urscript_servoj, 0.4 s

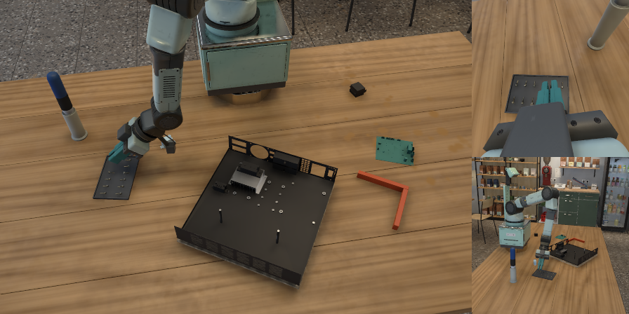R joints 22 62 -13 122 56 -38 8, 289 -397 50, -5 -72 -69, -100 1 5, 6. Camera 1050 -164 892, -64 8 -76, 15 99 -2
servoj([0.3920, 1.0746, -0.2306, 2.1221, 0.9761, -0.6612, 0.1310])
rq_move(238)

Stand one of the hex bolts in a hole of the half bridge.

servoj([0.2123, 0.9176, -0.4177, 2.1567, 1.0703, -0.1016, -0.3689])
rq_move(244)
